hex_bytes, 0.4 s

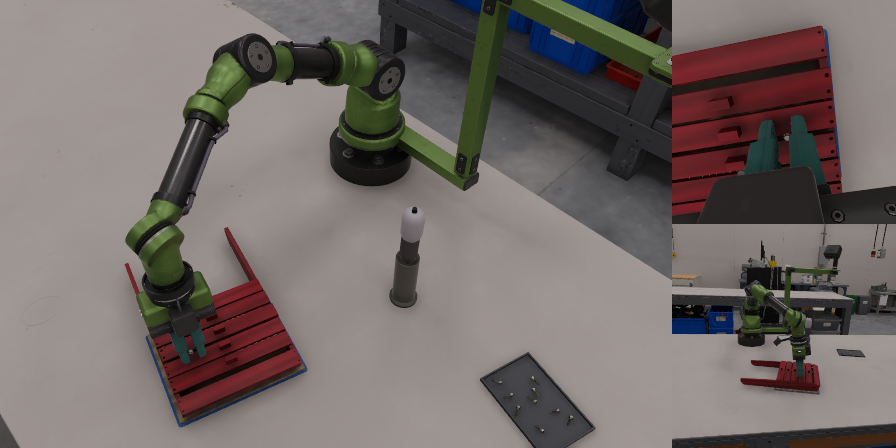R -220 847 540, 7 99 -13, -89 0 -46, 14. Camera 910, 0 73 68, 100 0 0

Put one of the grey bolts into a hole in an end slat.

7F77FB83A800800800D99
